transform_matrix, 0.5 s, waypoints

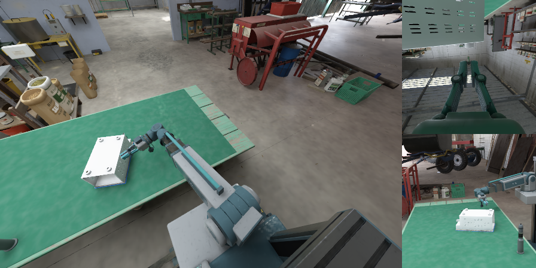R 560 320 173, -18 96 -21, -98 -18 1, 6. Base. Head -28 50. Camera 23 133 806, 57 -31 -76, -47 -88 0
matrix: 0.025 -0.984 -0.179 0.560 -0.210 -0.180 0.961 0.320 -0.977 0.013 -0.211 0.173; gripper: 0.006
base: 0.000 0.000 0.000
head: -0.493 0.865

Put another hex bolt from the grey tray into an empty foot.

matrix: -0.016 -0.981 -0.194 0.543 0.066 -0.194 0.979 0.402 -0.998 0.003 0.068 0.177; gripper: 0.000
